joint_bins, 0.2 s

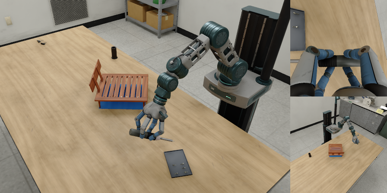R joints -32 45 30 102 -9 17 64, 727 21 880, 52 3 -85, 28 -95 14, 42, tips 0 -31 156, 32 0 156, 0 30 156, -30 0 156. Torso joints 548. Base. Camera 1289 658 1746, -52 -60 -61, -75 66 0

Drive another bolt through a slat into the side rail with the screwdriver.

123 141 113 149 144 102 119 43 128 128 128 128 128 128 128 128 128 128 128 128 128 128 128 128
